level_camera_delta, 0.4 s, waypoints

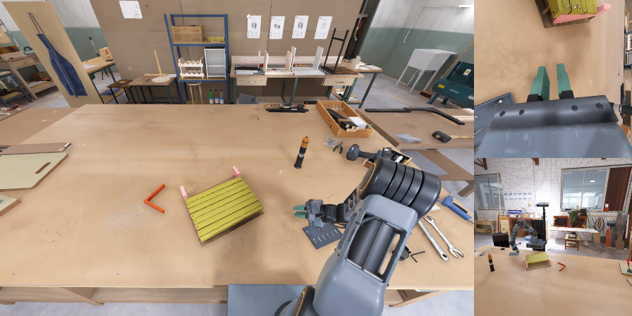R 268 665 426, -72 53 44, -15 -75 65, 17. Base. Camera 1507, 0 65 76, 100 0 0

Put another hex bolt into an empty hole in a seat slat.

R528508486476543526501 B500500500
